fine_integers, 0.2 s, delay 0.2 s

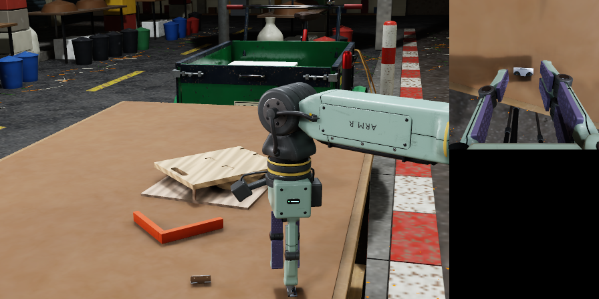R 532 239 45, 0 0 -100, 33 -94 0, 44. Base. Camera 382 1092 483, 27 -92 -28, -96 -27 -2
53178,23874,4529,-30966,-5254,-15,4408,0,0,0

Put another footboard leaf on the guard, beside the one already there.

53191,23869,4114,-31115,-4237,-12,4408,-1,0,0
